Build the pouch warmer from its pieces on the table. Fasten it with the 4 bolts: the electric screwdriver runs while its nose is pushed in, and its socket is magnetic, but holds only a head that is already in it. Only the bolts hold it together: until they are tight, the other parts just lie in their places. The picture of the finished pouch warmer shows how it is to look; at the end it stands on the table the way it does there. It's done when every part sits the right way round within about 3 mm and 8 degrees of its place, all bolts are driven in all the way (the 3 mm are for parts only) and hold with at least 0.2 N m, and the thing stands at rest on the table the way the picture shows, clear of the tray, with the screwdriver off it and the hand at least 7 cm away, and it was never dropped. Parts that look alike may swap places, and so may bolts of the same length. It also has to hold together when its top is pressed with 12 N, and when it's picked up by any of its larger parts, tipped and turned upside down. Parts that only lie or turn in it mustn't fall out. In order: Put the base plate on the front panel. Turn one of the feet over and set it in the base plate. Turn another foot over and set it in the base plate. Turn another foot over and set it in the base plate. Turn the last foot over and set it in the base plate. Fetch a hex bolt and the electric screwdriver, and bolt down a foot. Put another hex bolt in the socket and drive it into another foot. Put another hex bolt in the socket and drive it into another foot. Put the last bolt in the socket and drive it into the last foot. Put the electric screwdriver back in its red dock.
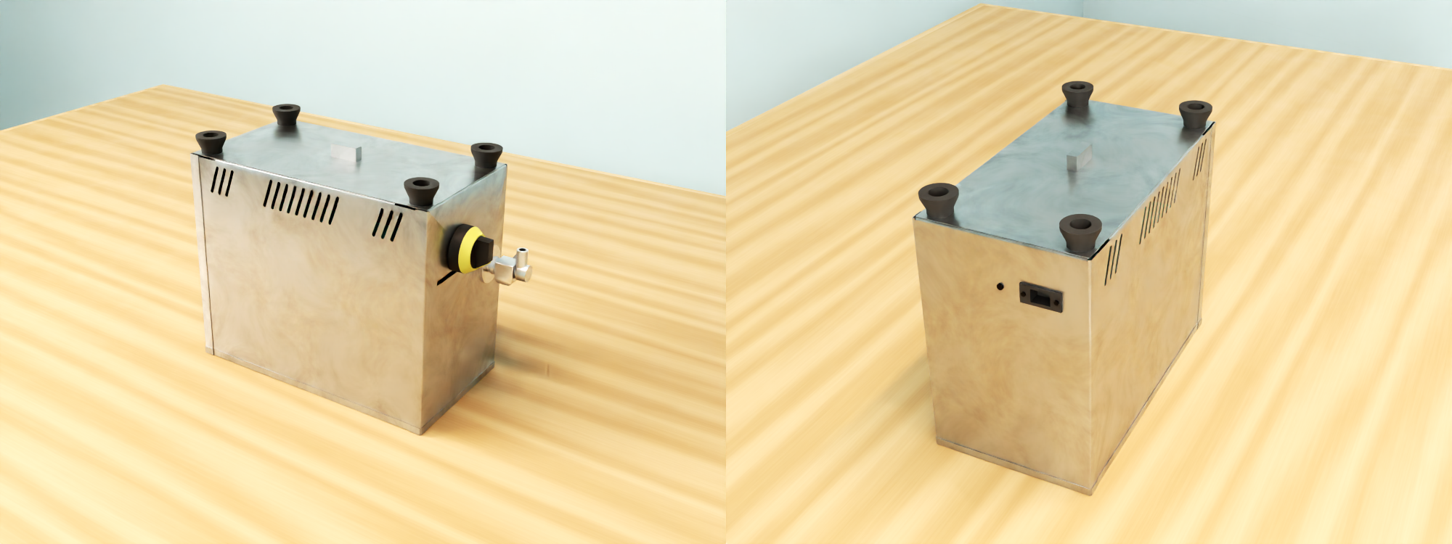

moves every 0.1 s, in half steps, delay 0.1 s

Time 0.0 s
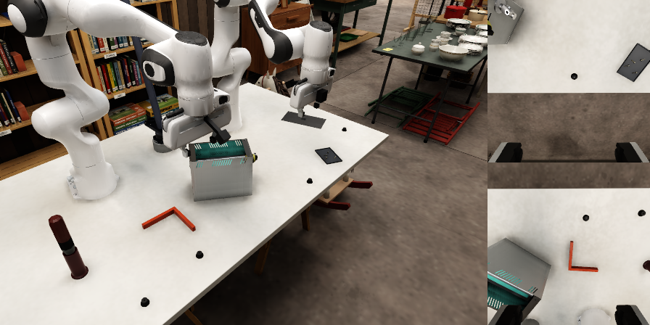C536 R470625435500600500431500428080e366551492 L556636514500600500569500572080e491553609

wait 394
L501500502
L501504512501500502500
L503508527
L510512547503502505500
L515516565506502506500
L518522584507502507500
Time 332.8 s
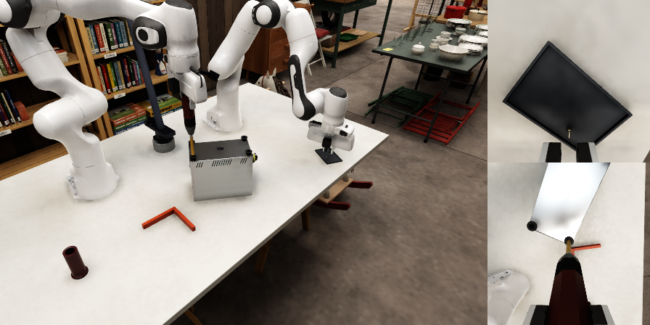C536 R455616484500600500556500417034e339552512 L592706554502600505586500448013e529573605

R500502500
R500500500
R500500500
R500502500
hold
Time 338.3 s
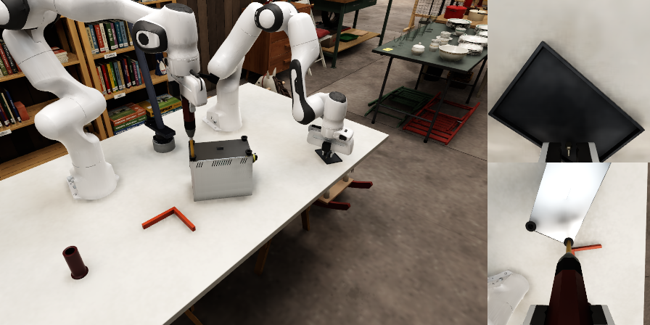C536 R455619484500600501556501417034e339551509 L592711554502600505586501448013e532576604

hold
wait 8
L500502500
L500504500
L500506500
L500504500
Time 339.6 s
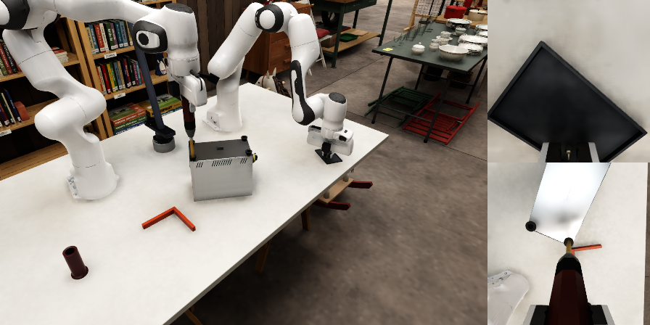C536 R455619484500600501556501417034e339551509 L592712554502600505586500448013e532576603

L500504500
hold
L498502501
L500502500
hold
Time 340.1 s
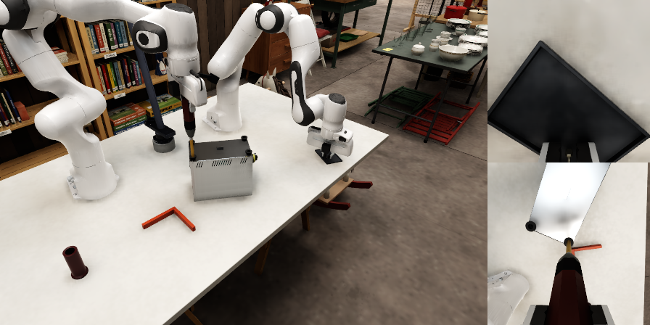C536 R455619484500600501556501417034e339551509 L592713555502600505586500448013e532577603

L500502500
L500502500
hold
L500504500
L500504500
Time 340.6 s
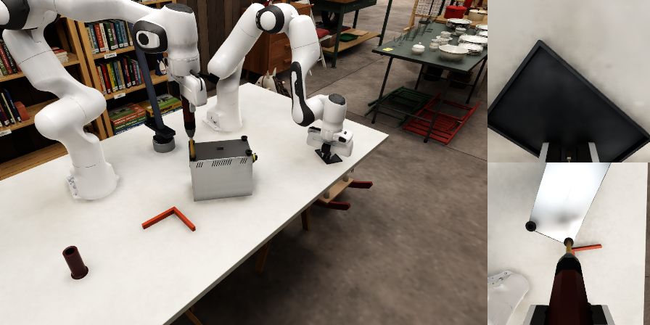C536 R455619484500600501556501417034e339551509 L592713554502600505586500448013e533577603

L500506500
hold
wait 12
L500504500500500500497
hold
hold
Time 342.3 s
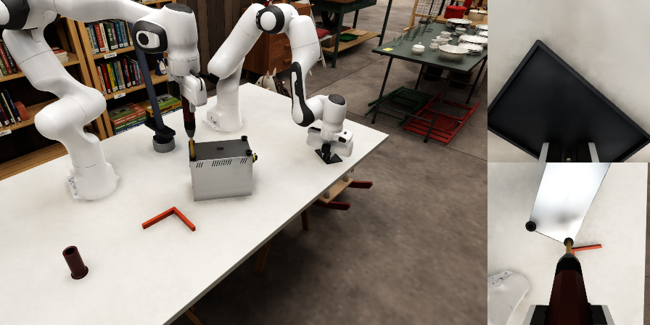C536 R455619484500600501556501417034e339551509 L592714554503600504586500448009e533577603

L500504500500500500497
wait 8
L498502501
L498500501
L502498503
L509498506
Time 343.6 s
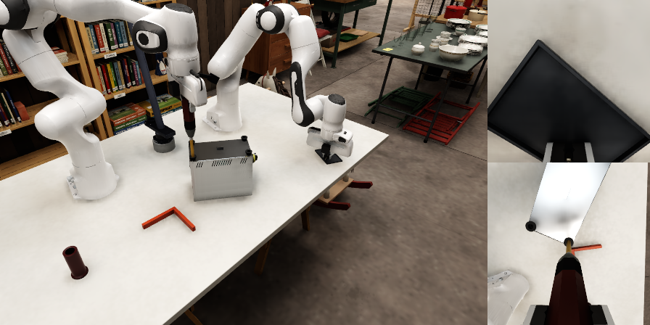C536 R455619484500600501556501417034e339551509 L592714554502600504586500448006e533577603

L513498508
L514500510
L513500508
L513500508
L511500505500500500506
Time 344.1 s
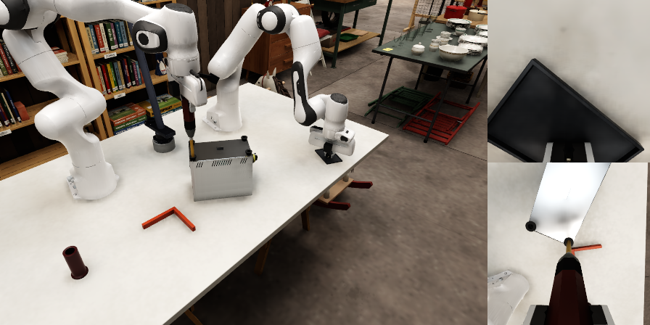C536 R455619484500600501556501417034e339551509 L595713556502600504586500448006e534578604

L505502504
L501502502
hold
L499500498
L497500495
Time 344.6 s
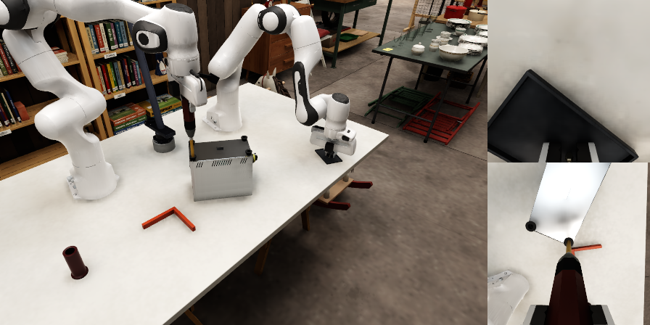C536 R455619484500600501556501417034e339551509 L596714557502600504586500448012e534578604

L494498492
L493498490
L492498488
L492500488
L492500488
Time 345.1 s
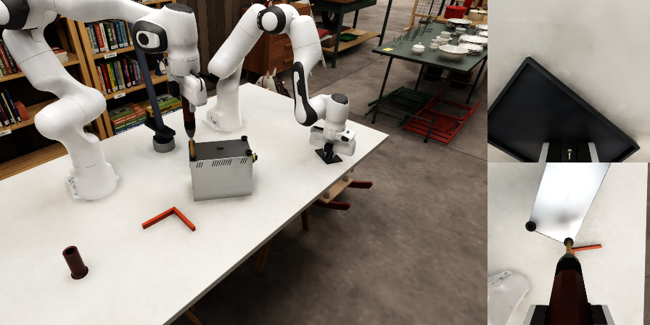C536 R455619484500600501556501417034e339551509 L595713555502600504585500448012e534578604

L493500490
L496500493
hold
hold
hold
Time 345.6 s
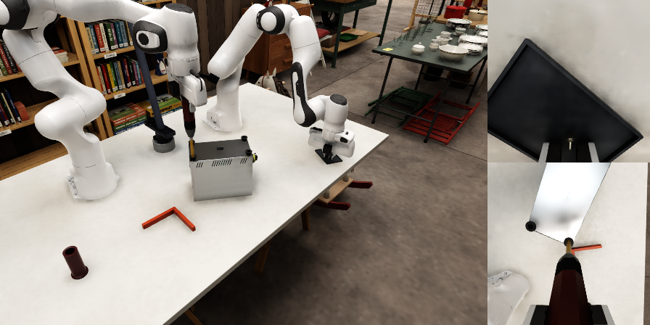C536 R455619484500600501556501417034e339551509 L593713553503600504586500448012e533578603

hold
hold
L500502500
hold
L500504500
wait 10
L500502500500500500497
hold
hold
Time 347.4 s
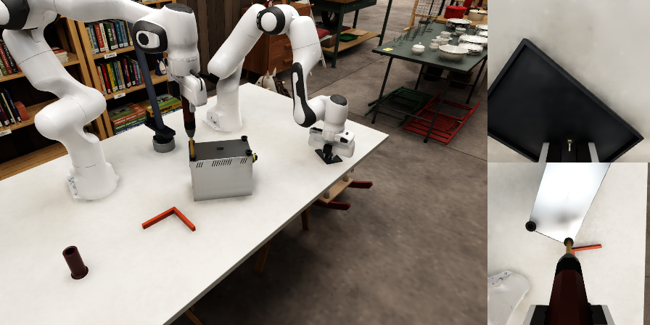C536 R455619484500600501556501417034e339551509 L593714553503600504585500448010e533578603

L500502500500500500497
hold
hold
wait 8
R500502500
R500506500
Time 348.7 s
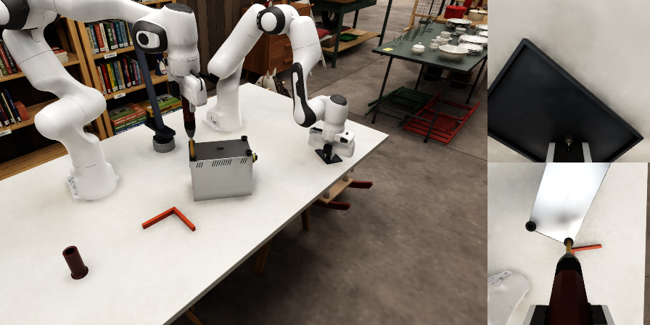C536 R455619484500600501556501417034e339551509 L593714553503600504585500448003e534578603

R500508500
R500508500
hold
R500508500
R500508500
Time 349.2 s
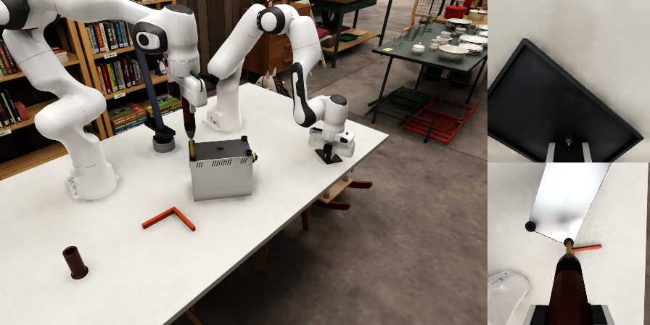C536 R455620484500600501556501417034e339551509 L593714553503600504585500448003e534578603

R500508500
R500508500
R500510500
hold
hold
